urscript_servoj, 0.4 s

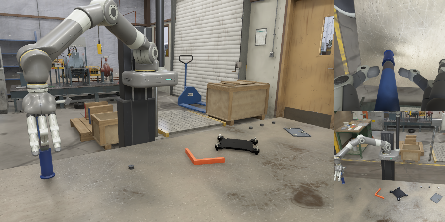R joints 54 59 -2 66 -15 64 -75, 453 -575 132, 0 0 -100, 100 2 0, 45, tips 0 -35 158, 30 125 157, 0 33 160, -30 125 157. Torso joints 815. Base. Camera 1361 -598 426, -85 48 -22, 49 87 0
servoj([0.9467, 1.0324, -0.0436, 1.1577, -0.2541, 1.1106, -1.3159])
rq_move(180)
set_thumb([0.000, -0.035, 0.158])
set_index([0.030, 0.125, 0.157])
set_middle([0.000, 0.033, 0.160])
set_ring([-0.030, 0.125, 0.157])
set_torso([0.815])
set_base([0.000, 0.000, 0.0000])

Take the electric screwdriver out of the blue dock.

servoj([0.9479, 1.0438, -0.0418, 1.1596, -0.2479, 1.0895, -1.3101])
set_ring([-0.030, 0.124, 0.157])
set_base([0.000, 0.000, -0.0001])
